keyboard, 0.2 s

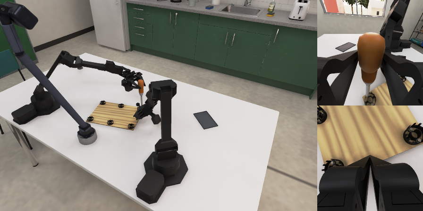R -127 851 966, -47 84 27, 55 5 83, 0. L -98 683 1061, 71 17 -68, -69 0 -72, 37. Camera 1633, 0 62 79, 100 0 0

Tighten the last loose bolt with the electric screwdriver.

L> f1 x5
